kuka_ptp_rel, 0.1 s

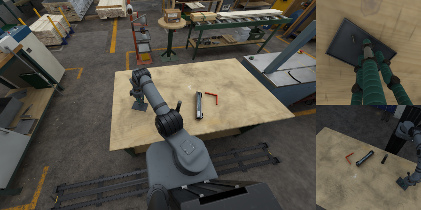R joints -27 8 74 68 -12 44 -47, 634 214 30, 0 0 -100, 81 -58 0, 31. Torso joints 824. Base. Camera 10 156 886, 55 -10 -83, -18 -98 0

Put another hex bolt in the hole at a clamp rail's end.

PTP_REL {A1 0.08, A2 -0.09, A3 0.50, A4 -0.53, A5 -0.01, A6 0.05, A7 -0.01}
GRIP(17.6)
